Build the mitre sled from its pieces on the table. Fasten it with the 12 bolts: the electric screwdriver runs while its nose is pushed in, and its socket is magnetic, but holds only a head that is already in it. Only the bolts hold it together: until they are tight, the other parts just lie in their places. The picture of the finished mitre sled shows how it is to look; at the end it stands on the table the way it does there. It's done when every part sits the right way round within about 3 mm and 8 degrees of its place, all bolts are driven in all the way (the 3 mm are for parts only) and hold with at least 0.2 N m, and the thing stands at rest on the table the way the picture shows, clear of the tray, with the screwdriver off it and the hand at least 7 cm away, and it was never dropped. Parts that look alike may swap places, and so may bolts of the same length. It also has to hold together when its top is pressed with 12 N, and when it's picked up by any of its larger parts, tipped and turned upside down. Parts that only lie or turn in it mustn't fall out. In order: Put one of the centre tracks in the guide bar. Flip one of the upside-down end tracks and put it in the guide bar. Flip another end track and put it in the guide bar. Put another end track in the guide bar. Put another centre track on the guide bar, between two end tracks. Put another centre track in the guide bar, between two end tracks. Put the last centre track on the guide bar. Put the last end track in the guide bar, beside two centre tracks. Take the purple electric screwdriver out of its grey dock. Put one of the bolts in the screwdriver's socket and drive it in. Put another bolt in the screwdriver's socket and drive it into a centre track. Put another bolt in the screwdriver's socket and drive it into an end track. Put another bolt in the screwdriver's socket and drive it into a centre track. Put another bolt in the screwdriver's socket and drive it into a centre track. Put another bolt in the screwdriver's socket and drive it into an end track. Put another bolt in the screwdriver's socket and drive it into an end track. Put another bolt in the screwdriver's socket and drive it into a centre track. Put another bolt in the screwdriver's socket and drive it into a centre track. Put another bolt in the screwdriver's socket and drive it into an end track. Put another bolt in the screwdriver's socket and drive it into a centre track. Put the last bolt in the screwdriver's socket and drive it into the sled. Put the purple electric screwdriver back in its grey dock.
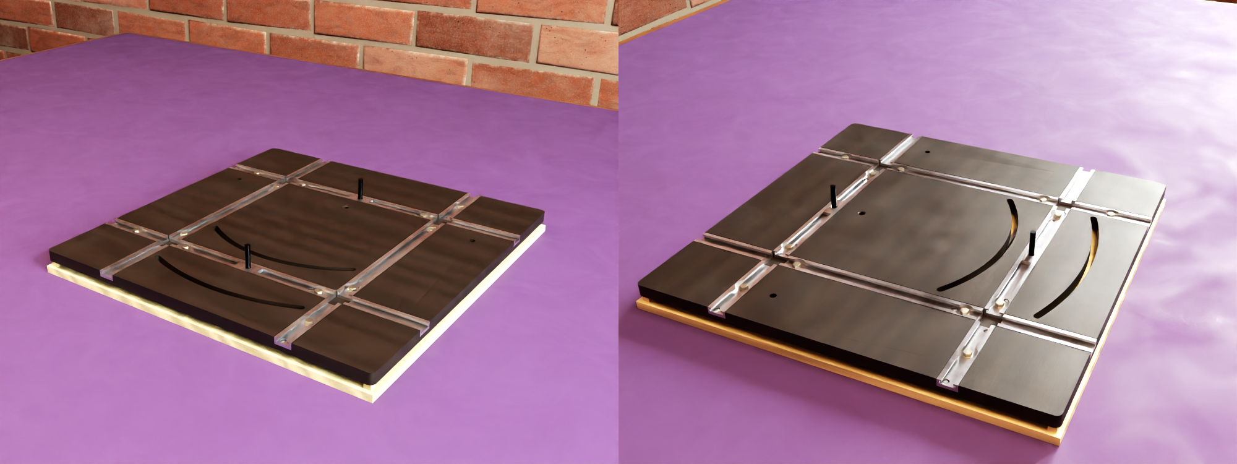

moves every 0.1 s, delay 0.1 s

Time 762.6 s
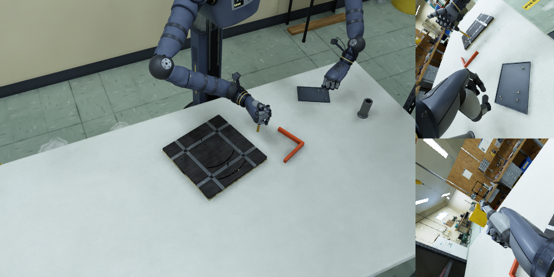C550 R561782516597492479479503402000t565596580i522534563m505530559r488527553l473539571e452748546 L638821593503600495575501566001t517465607i518442608m506457574r490460566l479461559e651731675

R458496468494510503500 L506500493503486503500
R457496468494510502500 L504503495502489502500
R456497469495510501500 L502506498501494501500
R456497469495510501500e486490506 L501505499500498500500
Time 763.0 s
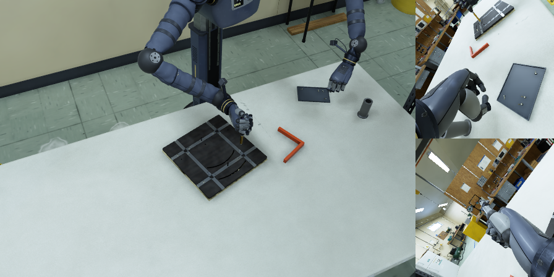C550 R542780501594492465465494407000t564596580i522534563m505530559r488527553l473539571e443743549 L640822591500600500561500579001t517465607i518442608m506457574r490460566l479461559e650731673

R457498470495510501500 L500503500500499500500
R459498470495510501500
R460499470495510502500 L500500501
R464500471495509502500
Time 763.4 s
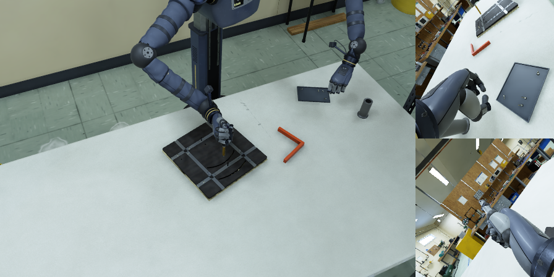C550 R524779487588490453452486413000t564596580i522534563m505530559r488527553l473539571e438740551 L640823590500600500560500580001t517465607i518442608m506457574r490460566l479461559e650731673

R471506478496507501500
R481511486498505500500
R492517494e509507496
R499519498
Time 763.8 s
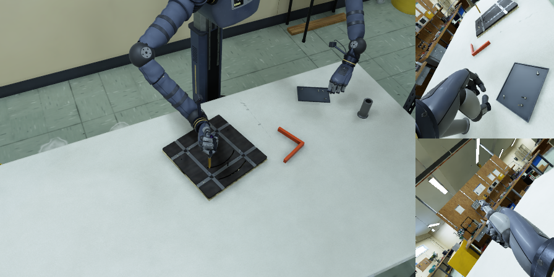C550 R512783478583488446444481419000t564596580i522534563m505530559r488527553l473539571e440742551 L640823590500600500560500580001t517465607i518442608m506457574r490460566l479461559e650731673

R501514500
R500509501
R500503501500501501500
hold
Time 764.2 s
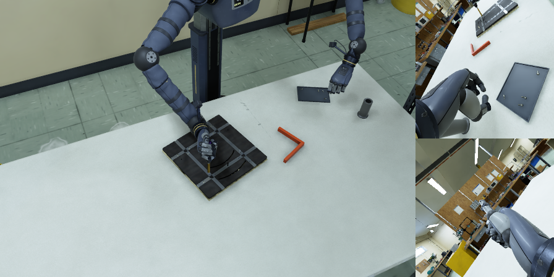C550 R512789478583488446444481419000t564596580i522534563m505530559r488527553l473539571e442745550 L640823590500600500560500580001t517465607i518442608m506457574r490460566l479461559e650731673

hold
hold
hold
hold
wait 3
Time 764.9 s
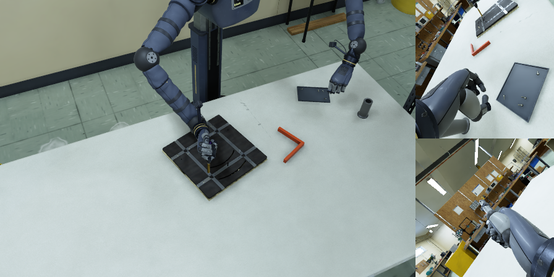C550 R512789478583488445444481419000t564596580i522534563m505530559r488527553l473539571e442745550 L640823590500600500560500580001t517465607i518442608m506457574r490460566l479461559e650731673

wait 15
R500499500
hold
R500500499
R500501499
R501502500
R500502500
R500502500
